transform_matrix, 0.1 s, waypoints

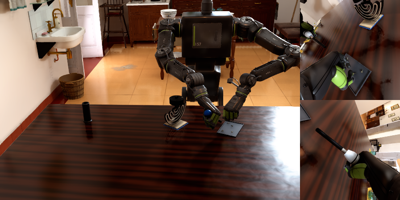R 709 -17 127, 43 -24 -87, 34 94 -9, 0, tips 35 63 103, 20 37 70, 5 35 69, -9 31 65, -22 30 63. L 441 117 37, -5 6 -100, -66 74 7, 0, tips 18 -36 106, 18 -59 108, 6 -44 74, -10 -40 66, -22 -39 59. Base. Camera 1986 -103 828, -91 -11 -40, -11 99 -4
right matrix: -0.834 0.342 0.434 0.709 0.259 0.936 -0.240 -0.017 -0.488 -0.088 -0.869 0.127; gripper: 0.000; thumb: 0.035 0.063 0.103; index: 0.020 0.037 0.070; middle: 0.005 0.035 0.069; ring: -0.009 0.031 0.065; little: -0.022 0.030 0.063
left matrix: -0.747 -0.663 -0.046 0.441 -0.665 0.745 0.055 0.117 -0.003 0.071 -0.997 0.037; gripper: 0.000; thumb: 0.018 -0.036 0.106; index: 0.018 -0.059 0.108; middle: 0.006 -0.044 0.074; ring: -0.010 -0.040 0.066; little: -0.022 -0.039 0.059
base: 0.000 0.000 0.000

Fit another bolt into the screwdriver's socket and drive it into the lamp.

right matrix: -0.834 0.344 0.431 0.709 0.261 0.935 -0.240 -0.016 -0.485 -0.088 -0.870 0.128; thumb: 0.034 0.065 0.102; index: 0.021 0.044 0.056; middle: 0.006 0.044 0.056; ring: -0.010 0.042 0.056; little: -0.021 0.039 0.048
left matrix: -0.588 -0.806 -0.076 0.433 -0.809 0.585 0.061 0.118 -0.004 0.097 -0.995 0.038; thumb: 0.017 -0.035 0.106; index: 0.018 -0.058 0.107; middle: 0.007 -0.044 0.074; ring: -0.010 -0.041 0.064; little: -0.021 -0.040 0.059
base: 0.000 -0.001 0.000
